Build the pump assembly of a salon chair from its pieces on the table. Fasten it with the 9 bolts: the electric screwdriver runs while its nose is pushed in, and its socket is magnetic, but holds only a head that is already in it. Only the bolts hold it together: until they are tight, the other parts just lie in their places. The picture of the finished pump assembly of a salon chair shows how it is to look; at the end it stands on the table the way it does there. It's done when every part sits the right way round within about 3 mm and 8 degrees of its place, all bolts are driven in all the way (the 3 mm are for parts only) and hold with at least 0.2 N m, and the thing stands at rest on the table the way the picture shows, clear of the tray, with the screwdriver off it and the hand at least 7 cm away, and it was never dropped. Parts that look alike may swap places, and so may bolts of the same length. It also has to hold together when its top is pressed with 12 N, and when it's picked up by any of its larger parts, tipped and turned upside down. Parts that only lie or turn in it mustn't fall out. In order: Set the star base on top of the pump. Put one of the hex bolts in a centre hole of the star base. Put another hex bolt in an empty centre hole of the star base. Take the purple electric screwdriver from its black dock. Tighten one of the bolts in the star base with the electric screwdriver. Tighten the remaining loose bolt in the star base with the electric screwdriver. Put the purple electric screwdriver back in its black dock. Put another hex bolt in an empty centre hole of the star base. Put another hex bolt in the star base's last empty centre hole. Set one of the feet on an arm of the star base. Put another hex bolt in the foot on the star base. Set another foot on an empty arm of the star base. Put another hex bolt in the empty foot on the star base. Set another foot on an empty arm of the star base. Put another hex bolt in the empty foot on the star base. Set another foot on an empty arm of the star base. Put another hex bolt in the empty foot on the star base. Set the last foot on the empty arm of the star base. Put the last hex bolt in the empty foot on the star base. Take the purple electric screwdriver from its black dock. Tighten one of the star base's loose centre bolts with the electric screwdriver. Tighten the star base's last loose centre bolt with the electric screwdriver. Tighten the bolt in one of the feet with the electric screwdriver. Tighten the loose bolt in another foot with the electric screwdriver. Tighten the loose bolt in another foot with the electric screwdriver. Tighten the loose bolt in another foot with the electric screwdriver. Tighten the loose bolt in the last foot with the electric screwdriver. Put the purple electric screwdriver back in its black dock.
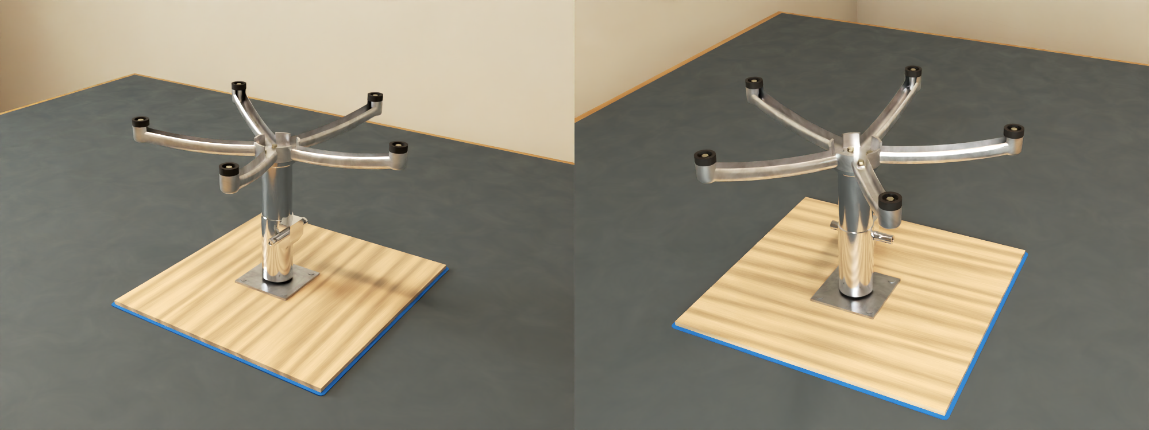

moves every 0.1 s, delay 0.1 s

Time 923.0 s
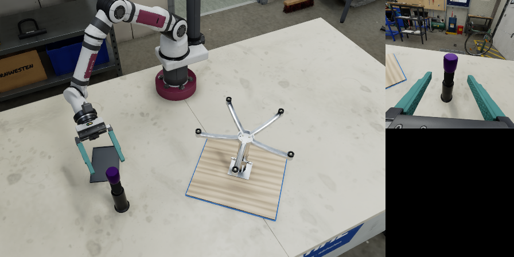C549 R439712396546538419413499450080

done
